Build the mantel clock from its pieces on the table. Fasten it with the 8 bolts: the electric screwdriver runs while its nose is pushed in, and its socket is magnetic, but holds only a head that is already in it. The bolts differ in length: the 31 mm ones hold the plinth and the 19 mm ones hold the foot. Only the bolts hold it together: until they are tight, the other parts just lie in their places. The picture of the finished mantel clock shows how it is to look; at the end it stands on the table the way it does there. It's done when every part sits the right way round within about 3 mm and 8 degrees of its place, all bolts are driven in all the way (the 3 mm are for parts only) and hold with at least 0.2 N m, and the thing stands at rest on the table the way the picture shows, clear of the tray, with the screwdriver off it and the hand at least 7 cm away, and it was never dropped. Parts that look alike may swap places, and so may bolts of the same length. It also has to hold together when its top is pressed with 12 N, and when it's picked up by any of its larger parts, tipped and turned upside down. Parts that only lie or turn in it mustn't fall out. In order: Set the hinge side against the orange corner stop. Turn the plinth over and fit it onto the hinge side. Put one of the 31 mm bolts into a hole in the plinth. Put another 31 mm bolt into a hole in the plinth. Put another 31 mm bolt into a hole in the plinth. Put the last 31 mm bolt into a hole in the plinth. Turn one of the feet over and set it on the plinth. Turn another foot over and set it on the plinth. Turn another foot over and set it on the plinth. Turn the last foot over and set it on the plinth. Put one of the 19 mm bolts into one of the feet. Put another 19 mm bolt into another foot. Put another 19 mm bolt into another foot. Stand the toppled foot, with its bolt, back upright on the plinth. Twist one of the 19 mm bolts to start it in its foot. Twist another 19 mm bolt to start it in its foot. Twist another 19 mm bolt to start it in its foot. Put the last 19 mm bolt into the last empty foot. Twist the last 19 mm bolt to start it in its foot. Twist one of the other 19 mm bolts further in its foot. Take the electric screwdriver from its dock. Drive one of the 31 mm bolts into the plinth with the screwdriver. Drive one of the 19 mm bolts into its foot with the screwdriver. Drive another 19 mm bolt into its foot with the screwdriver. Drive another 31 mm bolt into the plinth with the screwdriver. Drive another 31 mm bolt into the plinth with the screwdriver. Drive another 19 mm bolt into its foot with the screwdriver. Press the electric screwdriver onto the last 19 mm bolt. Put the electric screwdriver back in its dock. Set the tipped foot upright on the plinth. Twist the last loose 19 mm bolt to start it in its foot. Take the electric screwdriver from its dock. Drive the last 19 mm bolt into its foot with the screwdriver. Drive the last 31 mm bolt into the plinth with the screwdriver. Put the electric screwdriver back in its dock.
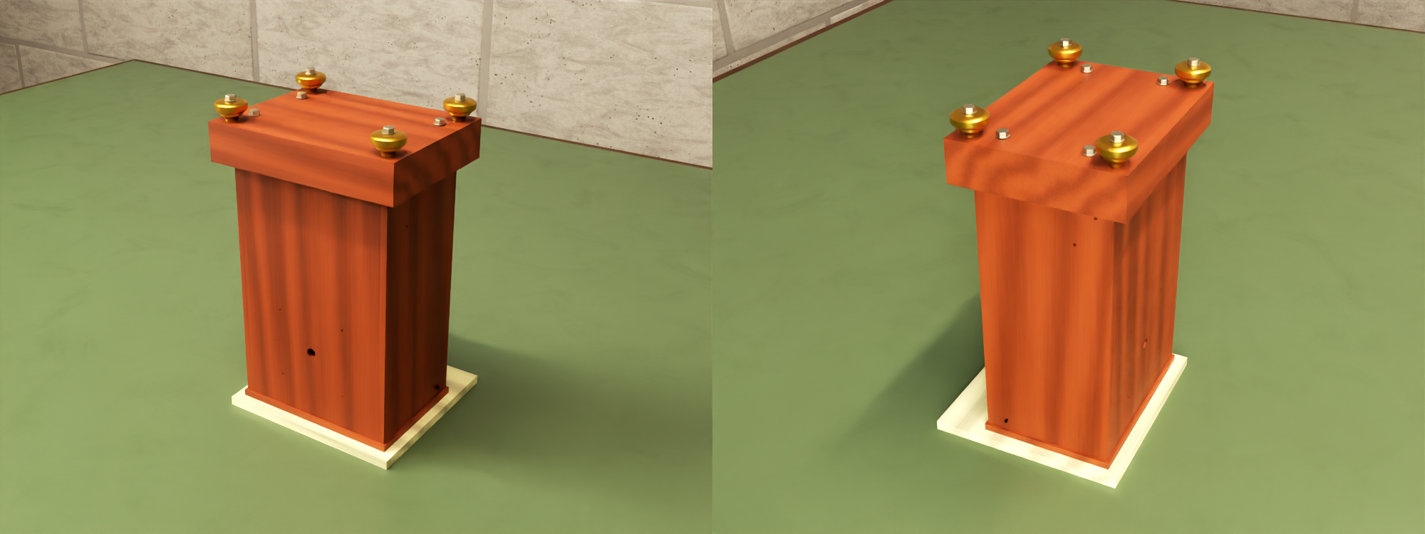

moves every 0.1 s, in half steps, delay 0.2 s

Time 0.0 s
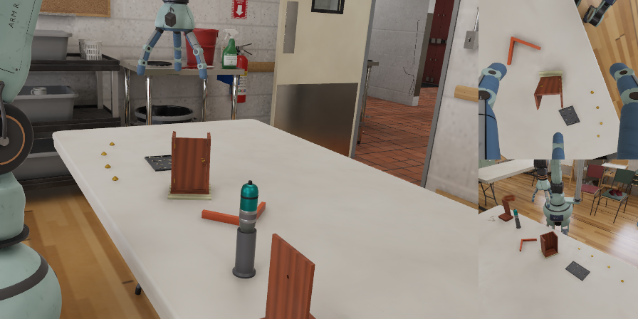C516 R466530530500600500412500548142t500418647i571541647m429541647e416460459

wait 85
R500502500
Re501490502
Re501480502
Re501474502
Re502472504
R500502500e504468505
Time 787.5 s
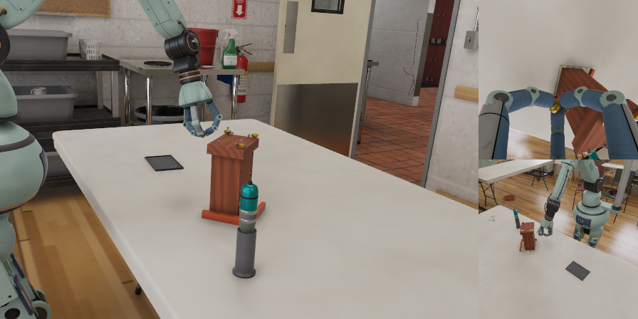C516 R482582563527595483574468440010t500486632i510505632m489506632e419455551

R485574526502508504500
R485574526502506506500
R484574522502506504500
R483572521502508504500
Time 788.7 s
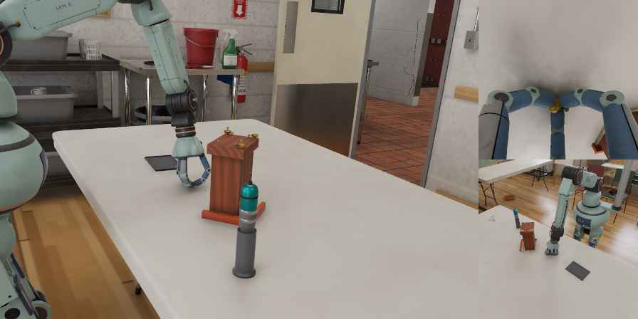C516 R475620573518597481568474432010t500486632i510505632m489506632e431482565

hold
hold
hold
hold
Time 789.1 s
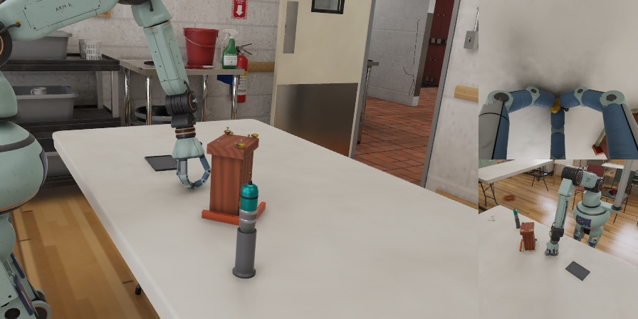C516 R475620573518597481568474432009t500486632i510505632m489506632e431482565

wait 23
Rm502497498
hold
hold
hold
hold
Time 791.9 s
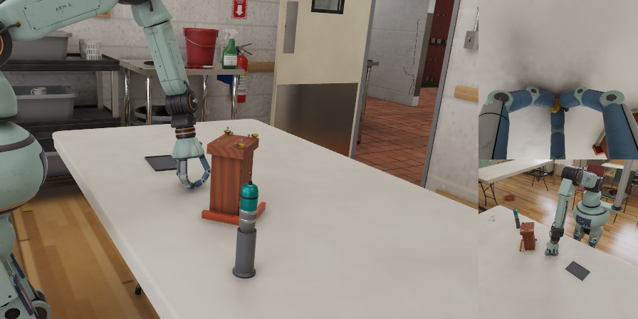C516 R475620573518597481568474432010t500486632i510505632m489506631e431482565

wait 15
Rt500502498i498500499m502498499
Rt500501500i499500500m501500500
Rt500498500i501501500m499501500
Ri502501500m498501500
hold
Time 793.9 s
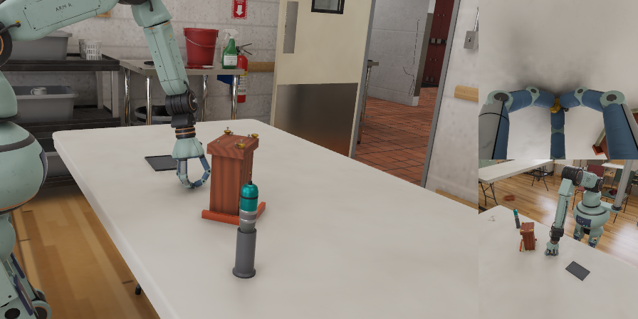C516 R475620573518597481568474432010t500486632i511505632m488506632e431482565

hold
hold
hold
Rt500498500i502501500m499501500
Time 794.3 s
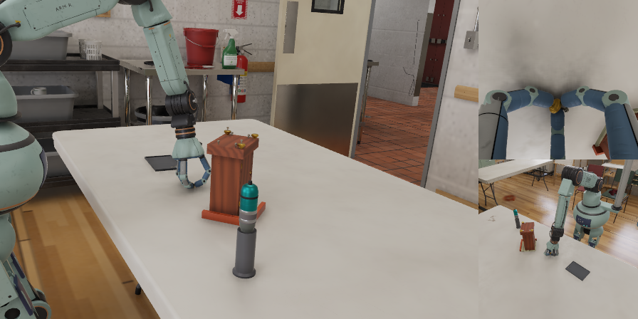C516 R475620573518597481568474432013t500485632i512506632m487507632e431482565

Rt500497501
R500498500
Rm499500500
Rt500497500i504503500m497502500
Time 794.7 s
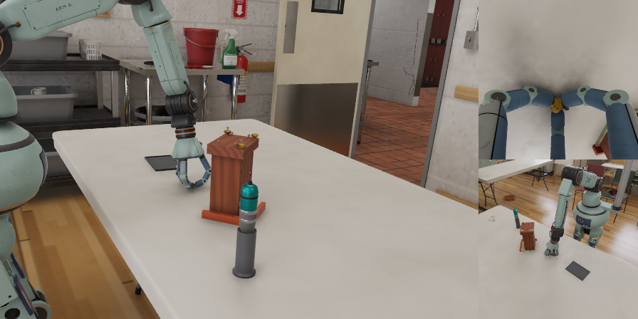C516 R475620573518597482568474432017t500482632i514507632m486507632e431481565

Rm497502501
R501498502t500495500i505504500m495503501
Rm496503501
R500500500
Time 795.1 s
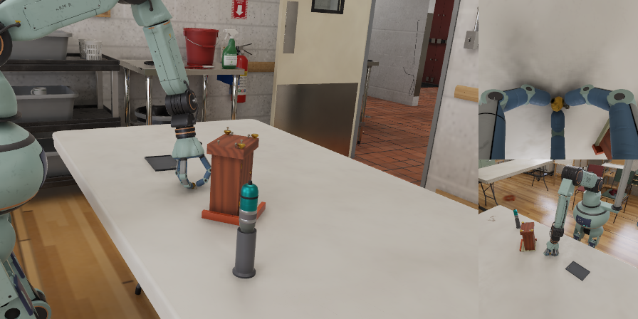C516 R475620573518597481568474432024t500479632i517509632m483509632e431481565

hold
hold
R500500500
R500498500t500500501
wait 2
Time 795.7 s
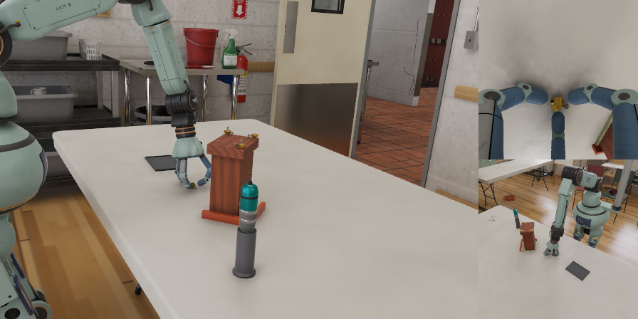C516 R475620573518597481568474432030t500477632i519511632m480511633e431481565

R500496500
R500492500
R500488500
R500486500503500501500
